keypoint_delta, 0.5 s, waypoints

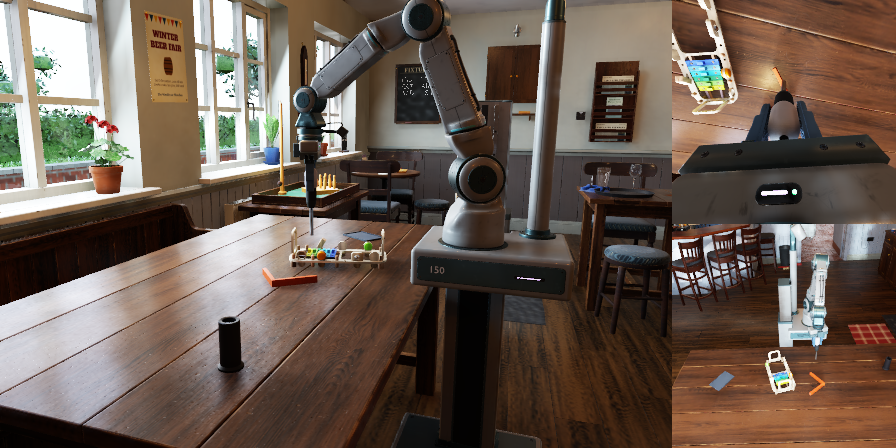R -67 164 1365, 0 100 0, -4 0 -100, 34. Base. Camera 444, 0 19 98, 100 0 0

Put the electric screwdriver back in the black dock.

R454491318497500466500500533 B500500500
